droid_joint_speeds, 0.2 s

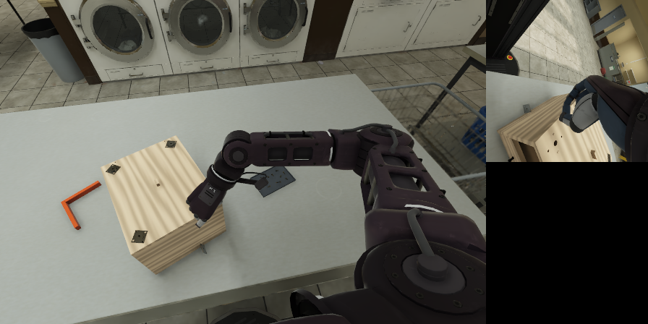R joints 57 50 -76 116 92 -58 -71, 380 -61 221, 25 13 -96, -52 85 -2, 0, tips 15 35 89, 17 44 90, 5 38 53, -9 36 47, -18 35 43. Torso joints 781. Base. Head -26 51. Camera 119 -35 736, 56 -27 -78, -44 -90 0

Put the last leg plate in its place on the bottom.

[0.00, 0.00, 0.00, 0.00, 0.00, 0.00, 0.00, 1.00, -0.002, 0.007, -0.001, -0.003, -0.006, 0.003, 0.000, 0.000, 0.000, 0.000, 0.000, 0.000, 0.000, 0.000, 0.000, 0.000, 0.000, 0.000, 0.00, 0.00, 0.00]
